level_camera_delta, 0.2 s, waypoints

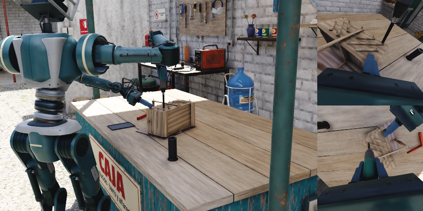R 14 269 1691, 14 99 9, -56 0 83, 32. L -61 431 1747, 86 47 -19, -22 1 -98, 0. Base. Camera 599, -1 24 97, 100 3 0

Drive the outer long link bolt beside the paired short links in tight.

R502500501500500500468 L500501500500500500500 B500500500
